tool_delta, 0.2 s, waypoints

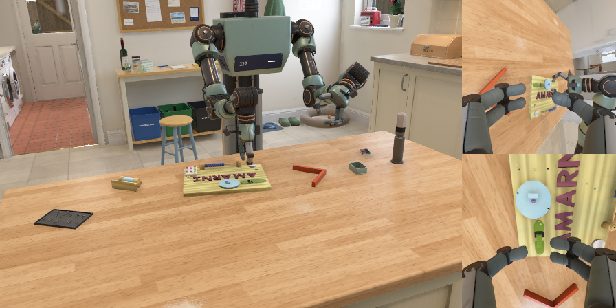R 39 525 1362, 0 100 0, -13 0 99, 31, tips 0 -25 129, 12 23 131, -12 23 130. L 312 390 1417, -63 57 -52, -65 -76 -4, 37, tips 0 28 130, 12 -26 131, -12 -26 131. Base. Camera 617, -1 34 94, 100 4 0

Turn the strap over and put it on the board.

R500500516500500500501i500500500m500500500 L500500500500500500501t500500500i500500500m500500500 B500500500
